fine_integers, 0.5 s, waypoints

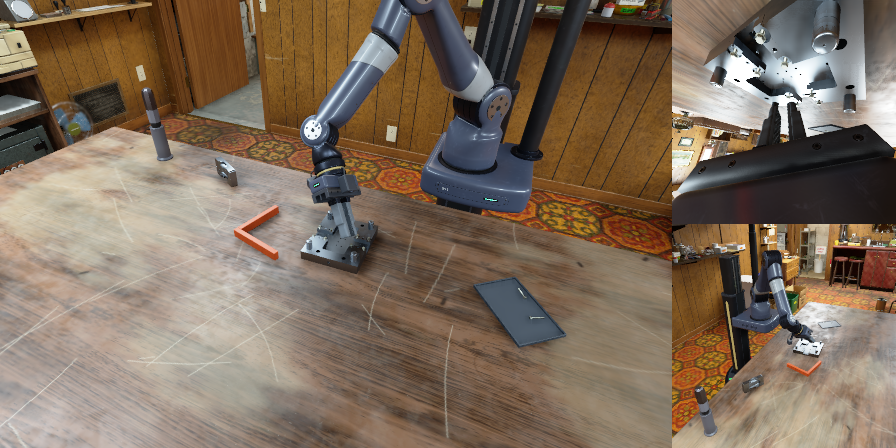R 508 -181 814, 48 53 -70, -88 31 -36, 13. Base. Camera 1113 52 1318, -74 -32 -60, -41 91 2
50781,-18073,81364,-14886,18282,1465,1280,0,0,0

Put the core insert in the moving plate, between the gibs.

50767,-18055,84305,-14886,18268,1460,1280,1,-1,0
